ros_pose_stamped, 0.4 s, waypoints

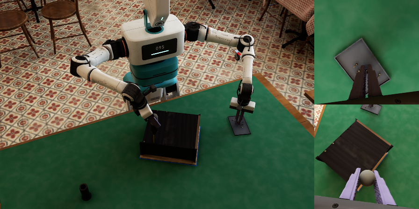R 514 -168 1039, -1 41 -91, 100 1 -1, 33. L 486 353 789, 0 0 -100, -66 -75 0, 6. Base. Camera 1447 -502 2160, -66 24 -71, 36 93 -2
right_pose: {position: {x: 0.5137, y: -0.1676, z: 1.0392}, orientation: {x: -0.689, y: -0.695, z: -0.144, w: 0.149}}
right_gripper: {position: 0.0334}
left_pose: {position: {x: 0.4856, y: 0.3527, z: 0.7887}, orientation: {x: 0.936, y: -0.352, z: -0.001, w: 0.001}}
left_gripper: {position: 0.0060}
base: {forward: 0.0000, left: 0.0000, turn_left: 0.000}

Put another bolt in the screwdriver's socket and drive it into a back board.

right_pose: {position: {x: 0.5152, y: -0.1704, z: 1.0344}, orientation: {x: -0.687, y: -0.696, z: -0.149, w: 0.148}}
right_gripper: {position: 0.0008}
left_pose: {position: {x: 0.4979, y: 0.3407, z: 0.7808}, orientation: {x: 0.976, y: -0.219, z: 0.003, w: 0.000}}
left_gripper: {position: 0.0000}
base: {forward: 0.0001, left: 0.0000, turn_left: -0.001}
